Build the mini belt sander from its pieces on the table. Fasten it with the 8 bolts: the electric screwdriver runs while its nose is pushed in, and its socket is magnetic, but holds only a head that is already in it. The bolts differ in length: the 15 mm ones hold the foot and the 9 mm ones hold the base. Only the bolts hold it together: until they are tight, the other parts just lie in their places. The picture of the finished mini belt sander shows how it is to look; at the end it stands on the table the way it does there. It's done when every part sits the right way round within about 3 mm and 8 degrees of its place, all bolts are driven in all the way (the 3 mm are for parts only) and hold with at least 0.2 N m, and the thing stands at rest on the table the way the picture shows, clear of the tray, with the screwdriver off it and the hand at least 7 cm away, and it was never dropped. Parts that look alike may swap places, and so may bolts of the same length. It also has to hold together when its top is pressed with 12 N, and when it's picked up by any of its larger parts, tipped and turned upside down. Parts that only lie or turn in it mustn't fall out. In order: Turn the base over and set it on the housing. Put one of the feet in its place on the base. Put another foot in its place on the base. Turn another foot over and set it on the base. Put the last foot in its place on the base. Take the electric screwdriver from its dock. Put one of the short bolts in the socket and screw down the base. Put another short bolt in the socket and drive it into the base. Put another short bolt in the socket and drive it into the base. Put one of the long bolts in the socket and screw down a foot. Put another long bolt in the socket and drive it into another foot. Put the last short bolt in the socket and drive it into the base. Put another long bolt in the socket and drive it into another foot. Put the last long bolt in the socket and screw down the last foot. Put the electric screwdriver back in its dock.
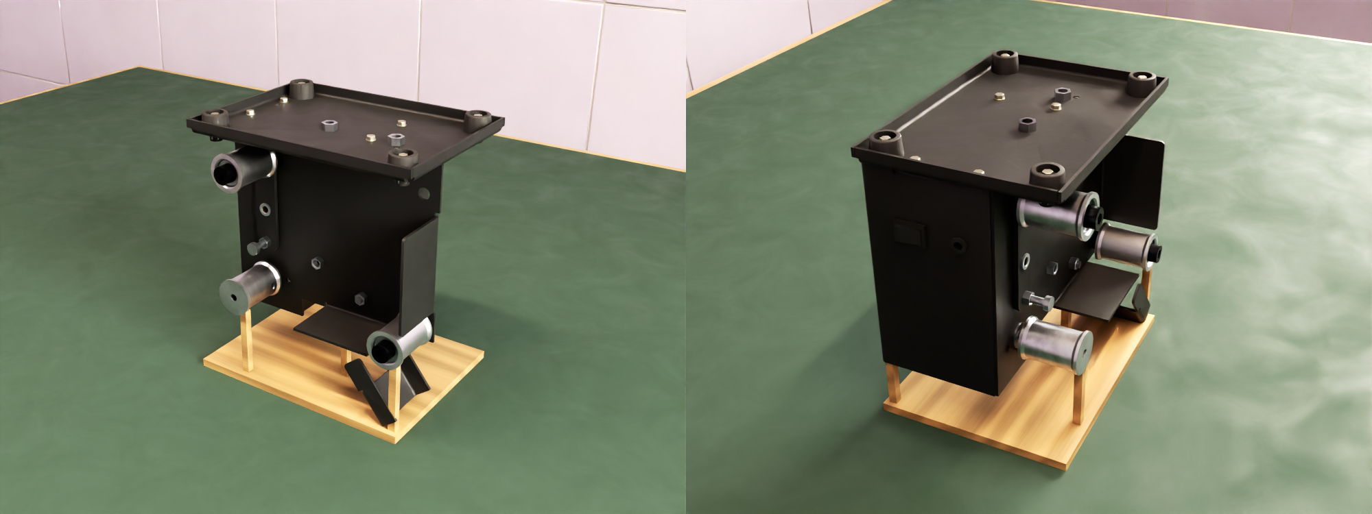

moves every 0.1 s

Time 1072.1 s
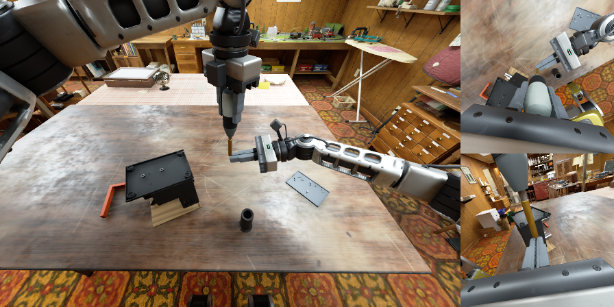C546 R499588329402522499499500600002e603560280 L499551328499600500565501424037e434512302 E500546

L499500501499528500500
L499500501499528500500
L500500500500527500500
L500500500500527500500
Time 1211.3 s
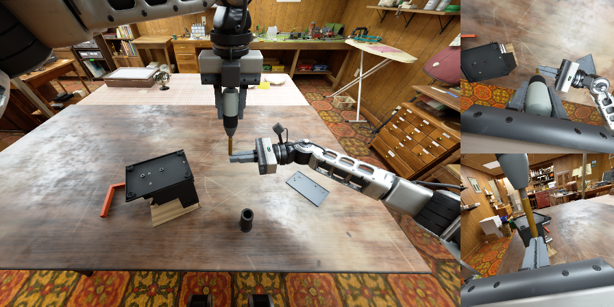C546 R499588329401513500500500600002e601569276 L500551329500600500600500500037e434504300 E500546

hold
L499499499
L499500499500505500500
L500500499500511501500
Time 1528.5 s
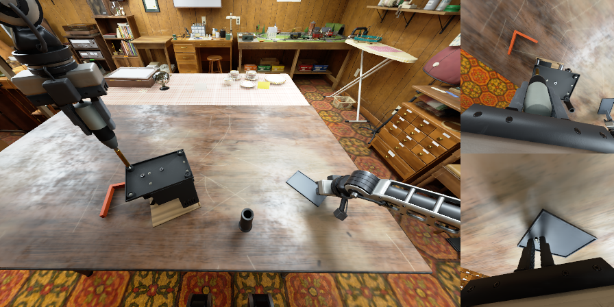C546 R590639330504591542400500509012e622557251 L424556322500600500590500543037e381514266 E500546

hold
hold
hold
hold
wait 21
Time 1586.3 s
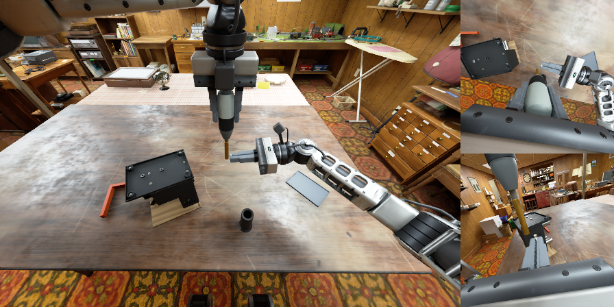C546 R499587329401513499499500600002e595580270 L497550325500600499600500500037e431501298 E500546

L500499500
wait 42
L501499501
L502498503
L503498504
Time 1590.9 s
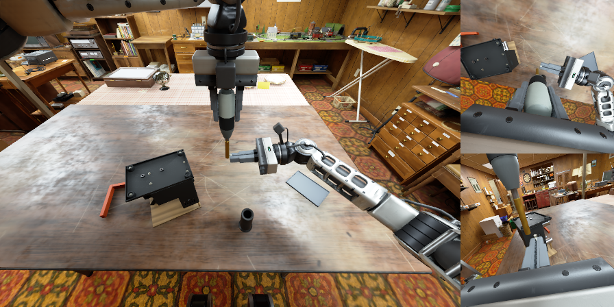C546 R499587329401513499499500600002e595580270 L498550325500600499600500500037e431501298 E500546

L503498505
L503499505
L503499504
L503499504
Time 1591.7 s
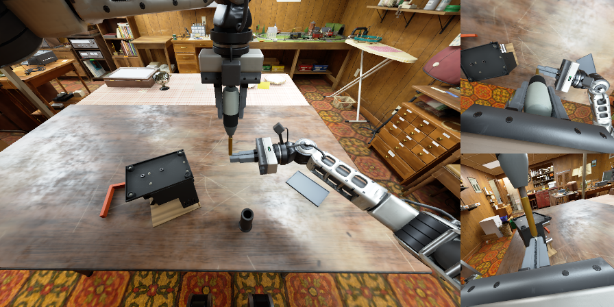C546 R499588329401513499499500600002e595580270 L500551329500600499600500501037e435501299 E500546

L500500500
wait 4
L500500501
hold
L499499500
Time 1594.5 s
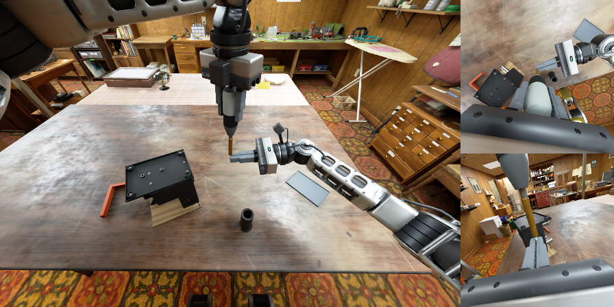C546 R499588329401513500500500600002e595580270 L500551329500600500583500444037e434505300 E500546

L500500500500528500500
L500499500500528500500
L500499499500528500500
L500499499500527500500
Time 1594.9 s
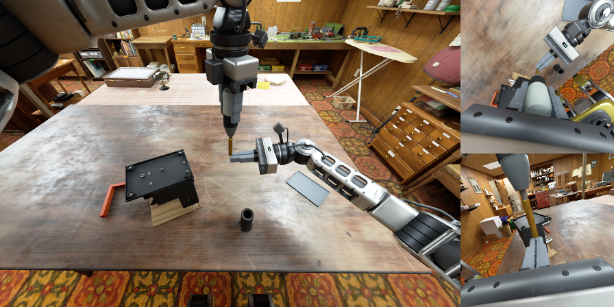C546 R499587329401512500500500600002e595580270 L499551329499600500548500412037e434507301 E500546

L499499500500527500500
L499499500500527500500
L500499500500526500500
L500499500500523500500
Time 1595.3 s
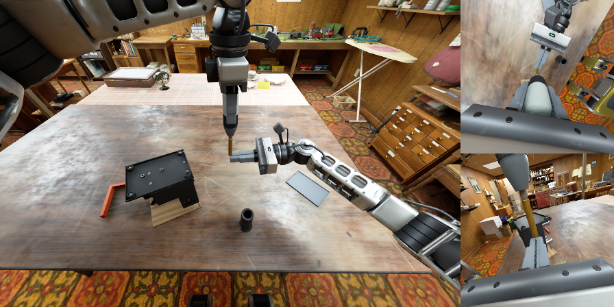C546 R499587329401512500500500600002e595580270 L499551329500600500514500401037e434508301 E500546

L500499500500520500500
L500499500500516500500
L500499500500511500500
L500499500500506500500
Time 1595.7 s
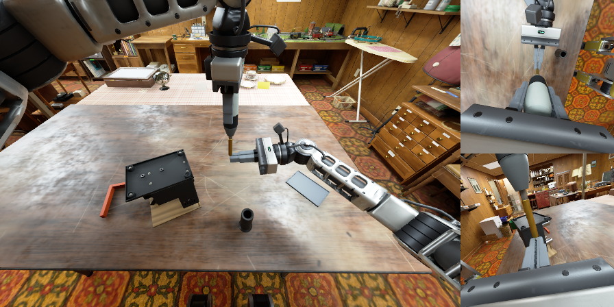C546 R499587329401512500500500600002e595580270 L499551329500600500486500401037e434509302 E500546

hold
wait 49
R500500499500500500514
R500500499500500500507
hold
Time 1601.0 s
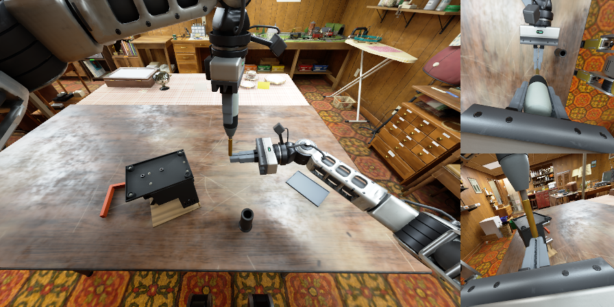C546 R499587329401512500500500600002e595580270 L499551329500600500483500401037e434509302 E500546

hold
hold
hold
R503501500
R508501500
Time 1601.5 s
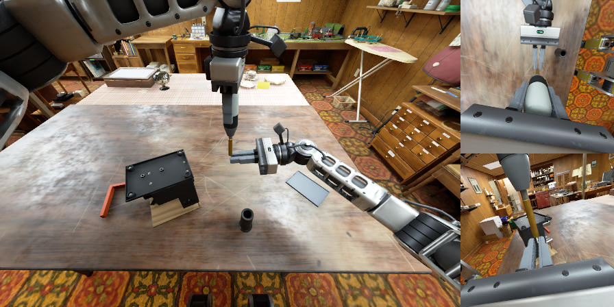C546 R500588329401512500500500600008e595580270 L499551329500600500483500401037e434509302 E500546

R518502500500500498500 L498497499
R528504500500501496500 L494495499
R538504500500503492500 L486492498500496501500e488493496
R546502498499504486500 L476489495500489501500
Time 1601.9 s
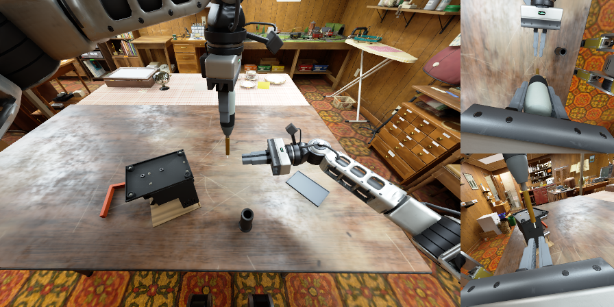C546 R511589329402519502502500600008e602577266 L496550329499600500485500401037e431508301 E500546

R551499497498506481500 L467489490500481501500
R553496497497507479500 L460492484501474500500
R554494498496508478500 L457495479501470500500
R554494500496509477500 L456496477500469500500
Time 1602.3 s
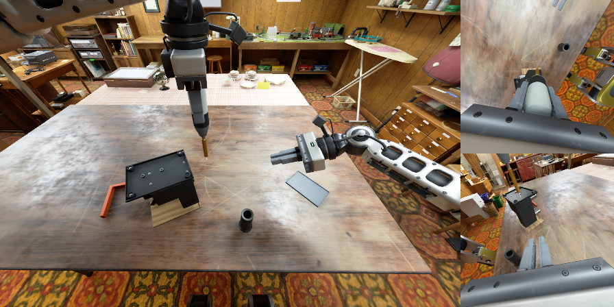C546 R534588328413548510513502599008e618561259 L480547322499600501521502402037e415506295 E500546

R555494501496510475500 L460498478499471500500
R556493501496512474500 L467503482499475499500
R556492502496513473500 L478508487499483499500e478502485
R556491502497514473500 L490510494499491500500
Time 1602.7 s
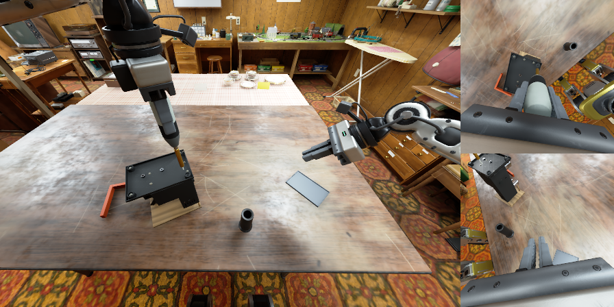C546 R558585329440577520530499595008e625546254 L466548314500600500555500416037e401507287 E500546

R557490502498515472500 L498507499499496500500
R558488501499515472500 L500503500
R557486499500515473500 L500500500
R556484497501514474500
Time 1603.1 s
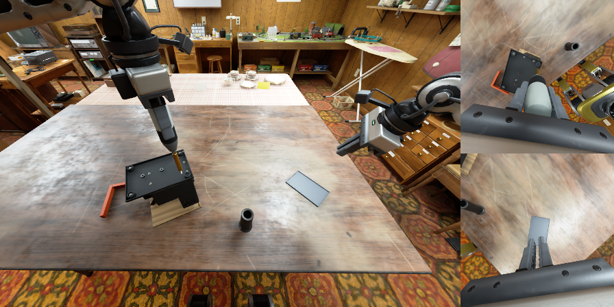C546 R580580329476593527547487588008e627539251 L465551314500600499558500418037e400508287 E500546

R552485496501512477500
R544486496501509482500
R533489496501506487500
R522493497501504492500
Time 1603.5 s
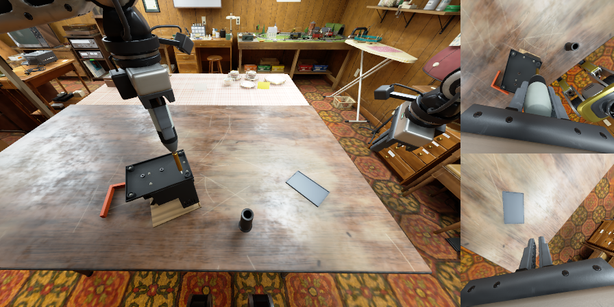C546 R602574327512595530554468578008e628536248 L465551314500600499557500418037e400508287 E500546

R512497498500502496500
R504499499
hold
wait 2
R500500500
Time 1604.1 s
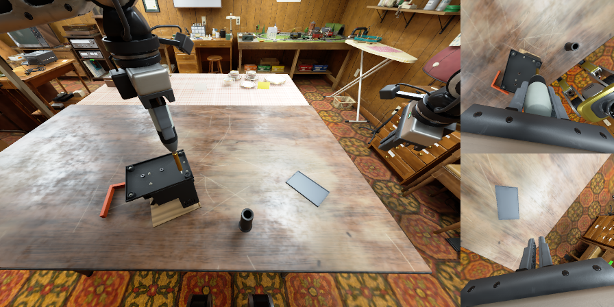C546 R606573327516594530554466577008e628535247 L465551314500600499557500418037e400508287 E500546

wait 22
L502502501
L505505503
L506506504
L506506504
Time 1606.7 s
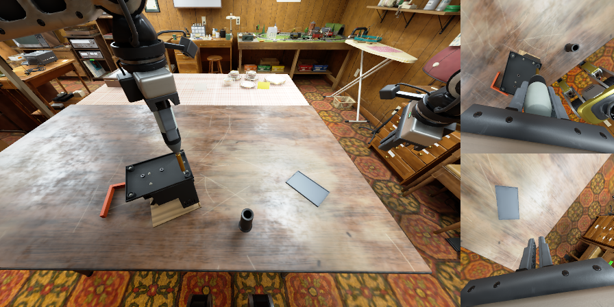C546 R606573327516594530554466577008e628535247 L467552315500600499557500418037e402509288 E500546

L504505502
L502503501
hold
L500500501
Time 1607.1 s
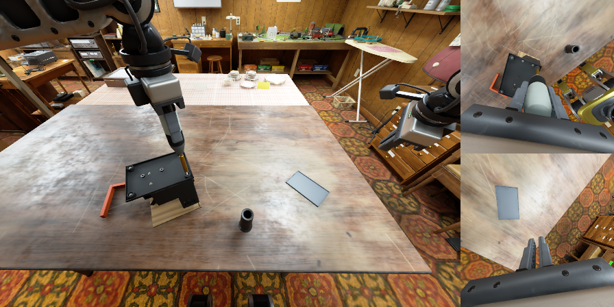C546 R606573327516594530554466577008e628535247 L468554316500600499557500418037e402509289 E500546

L500500500
L499500498
L500499498
L501499500
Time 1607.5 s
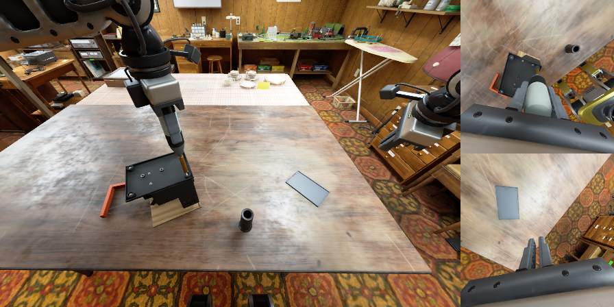C546 R606573327516594530554466577008e628535247 L468555316500600499557500418037e402510289 E500546

hold
L499500501
L499500499
hold
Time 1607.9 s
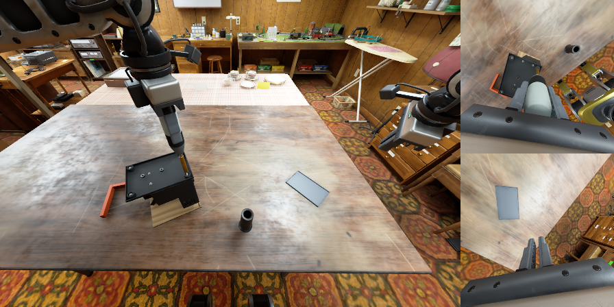C546 R606573327516594530554466577008e628535247 L468555316500600499557500418037e402510289 E500546

L501499500
L501499501
hold
L499499499
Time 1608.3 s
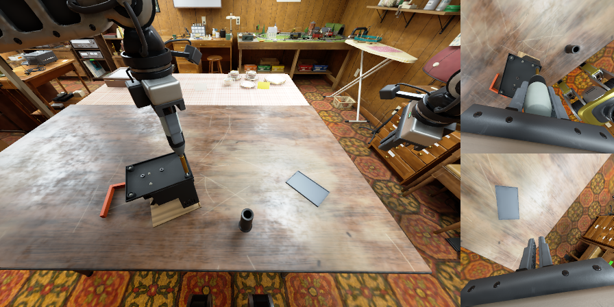C546 R606573327516594530554466577008e628535247 L468555316500600499557500418037e402510289 E500546

L500499499
L501499500
hold
L499500501
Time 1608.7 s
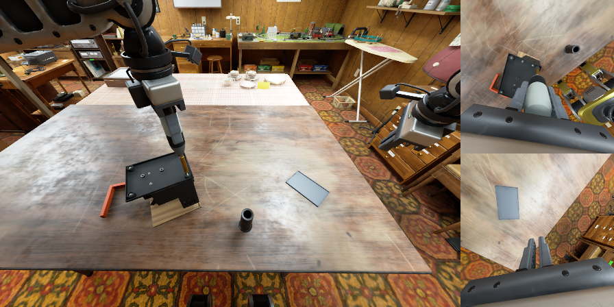C546 R606573327516594530554466577008e628535247 L468555316500600499557500418037e402510289 E500546

L499500500
L500499499
L501499499
L501500500
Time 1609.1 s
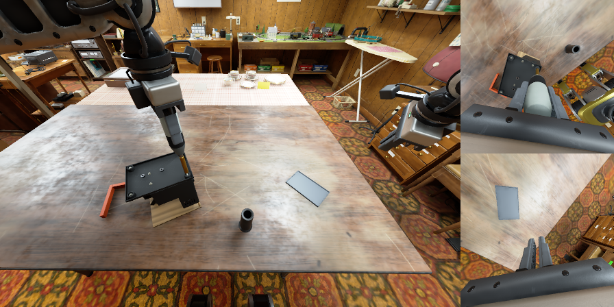C546 R606573327516594530554466577008e628535247 L468556316500600499557500418037e402510289 E500546

hold
hold
hold
hold
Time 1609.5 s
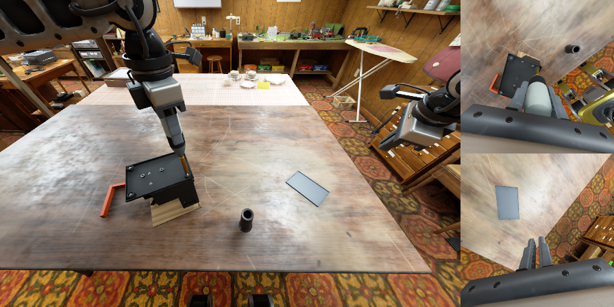C546 R606573327516594530554466577008e628535247 L468556316500600499557500418037e402510289 E500546

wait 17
L500500500
L500501500
L500502500
L500502500
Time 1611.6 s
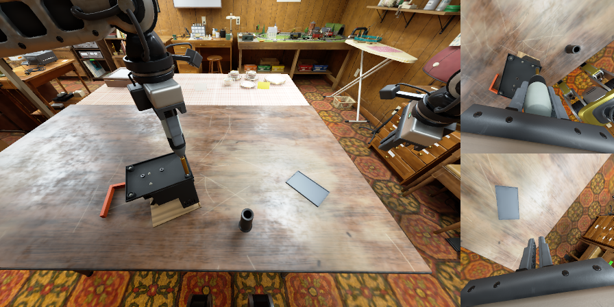C546 R606573327516594530554466577008e628535247 L468557316500600499557500418037e402511289 E500546

hold
L500500500
hold
hold
L500499501
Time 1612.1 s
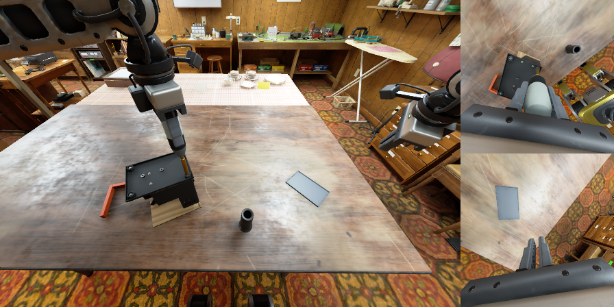C546 R606573327516594530554466577008e628535247 L468557316500600499557500418037e402511289 E500546

hold
L499500501
L498500500501500500500
L498500498
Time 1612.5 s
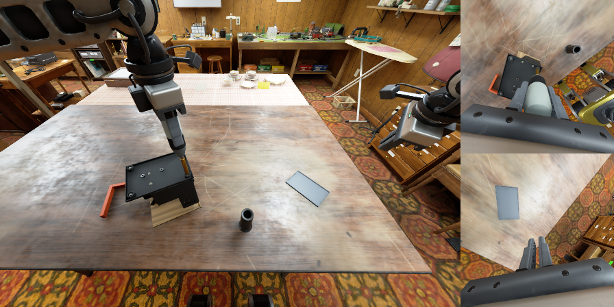C546 R606573327516594530554466577008e628535247 L468557316500600499557499418037e402511289 E500546

L499499498
L501499499
L502500499
L502500500500500501500
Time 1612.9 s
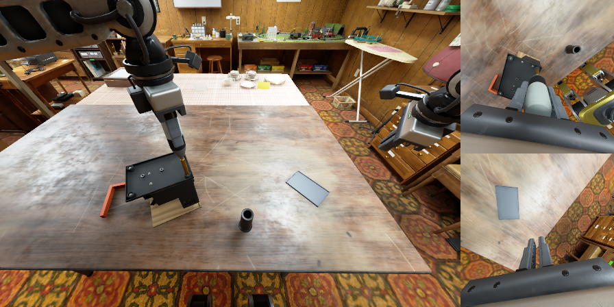C546 R606573327516594530554466577008e628535247 L468558316500600500557500418037e402511289 E500546

L501500501
L500500502
hold
hold
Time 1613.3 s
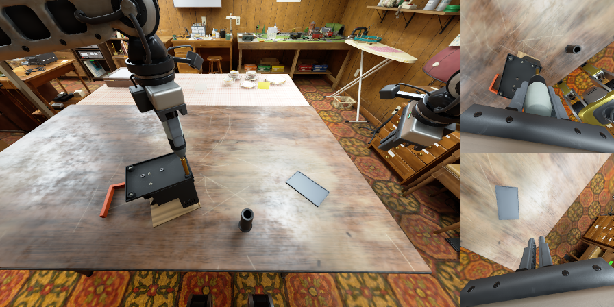C546 R606573327516594530554466577008e628535247 L468558316499600499557500418037e402511289 E500546

L499500500
L500502499
L500504499
L500506500
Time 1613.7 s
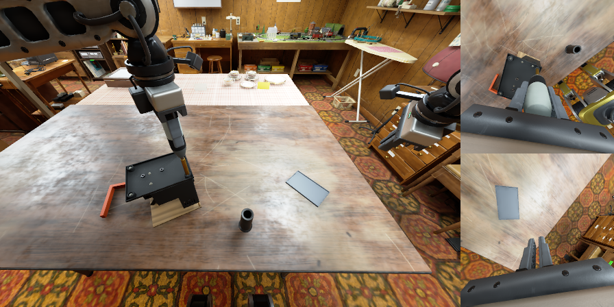C546 R606573327516594530554466577008e628535247 L468558316500600500557500418037e402511289 E500546

L500506500
L500506500
L500507500
hold
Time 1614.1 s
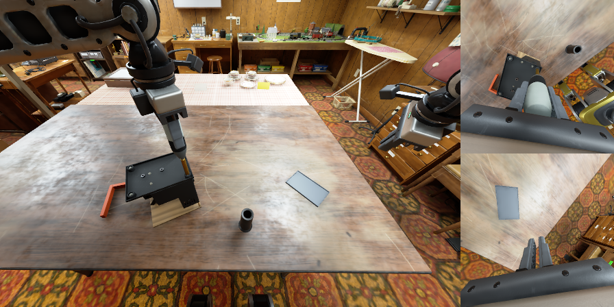C546 R606573327516594530554466577008e628535247 L468559316499600500557500418037e402512290 E500546

hold
hold
L500507500
hold
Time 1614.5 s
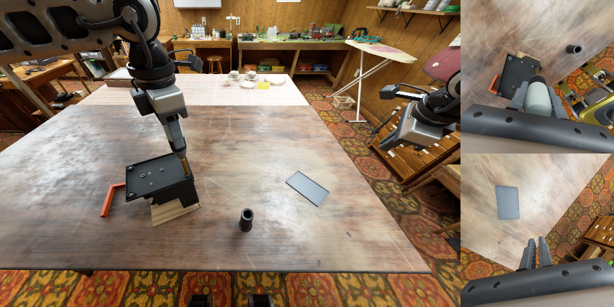C546 R606573327516594530554466577008e628535247 L468559316499600500558500418037e402512290 E500546

hold
hold
hold
hold
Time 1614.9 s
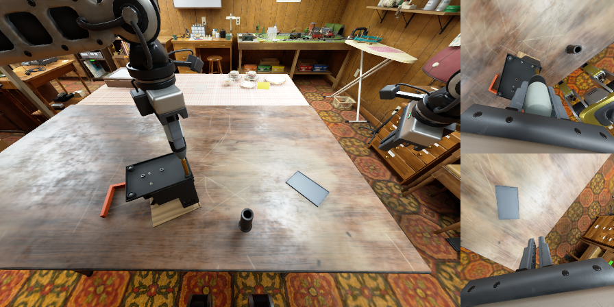C546 R606573327516594530554466577008e628535247 L468559316499600500558501418037e402512290 E500546

hold
hold
hold
hold
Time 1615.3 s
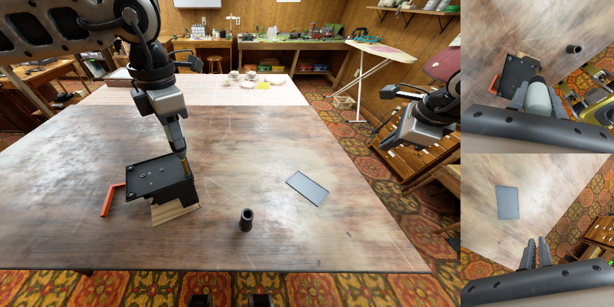C546 R606573327516594530554466577008e628535247 L468559316499600500557501418037e402512290 E500546

L500507501
hold
hold
L500506500
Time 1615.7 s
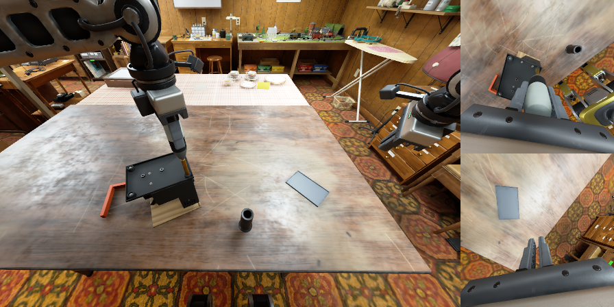C546 R606573327516594530554466577008e628535247 L468559316499600500558500418037e402512290 E500546

hold
hold
hold
hold
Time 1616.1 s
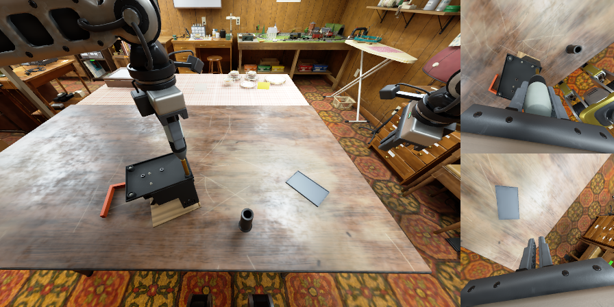C546 R606573327516594530554466577008e628535247 L468559316499600500557500418037e402512290 E500546

hold
hold
hold
hold
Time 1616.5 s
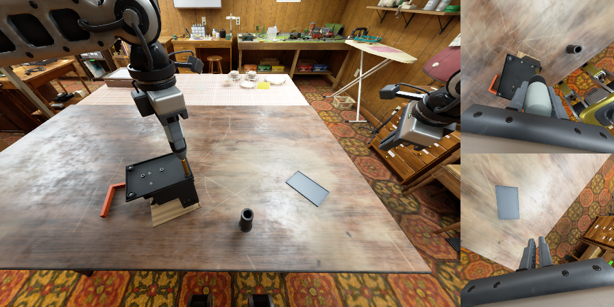C546 R606573327516594530554466577008e628535247 L468559316499600500557500418037e402512290 E500546

hold
hold
hold
hold
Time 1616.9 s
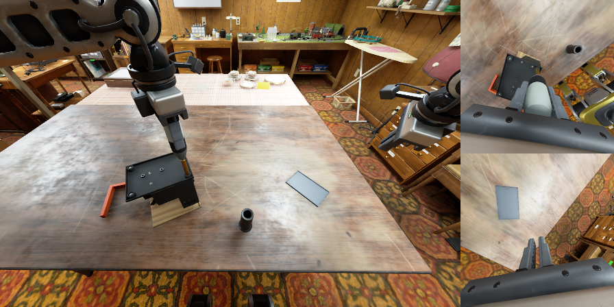C546 R606573327516594530554466577008e628535247 L468559316499600500557500418037e402512290 E500546

L500505500
hold
hold
L500505501
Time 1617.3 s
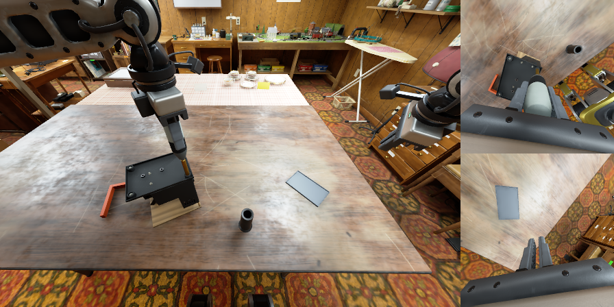C546 R606573327516594530554466577008e628535247 L468560316499600500557500418037e402512290 E500546

hold
L500506500
hold
hold
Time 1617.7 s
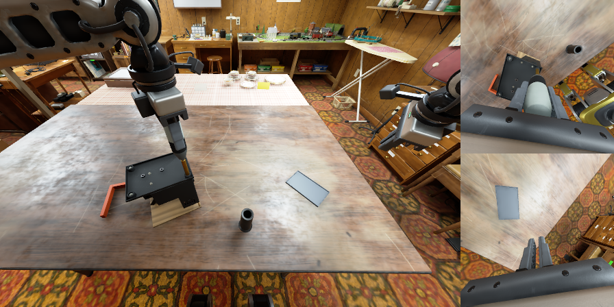C546 R606573327516594530554466577008e628535247 L468560316499600500557500418037e402512290 E500546

hold
hold
hold
hold
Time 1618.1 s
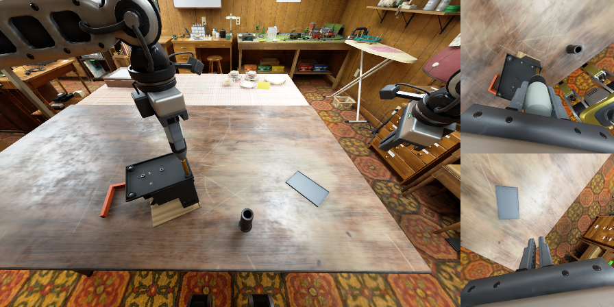C546 R606573327516594530554466577008e628535247 L468560316499600500557500418037e402512290 E500546

hold
hold
hold
L500506500
